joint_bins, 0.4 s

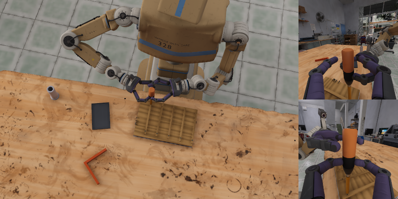R joints 63 65 -103 131 19 5 144, 351 -87 161, 39 92 -2, 92 -39 -1, 23, tips 0 -19 130, 0 21 130. L joints 16 2 -26 125 -51 -27 129, 349 -90 206, 36 -93 0, -93 -36 0, 53, tips 0 35 146, 0 -35 147. Torso joints 388. Base. Camera 995 -35 1742, -37 -4 -93, -16 99 2

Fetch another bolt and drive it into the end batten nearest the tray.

128 128 128 128 128 128 128 17 128 128 128 128 128 128 128 128 128 128 128 128 128 108 128 128 128 128 128 128 128 128 128 128
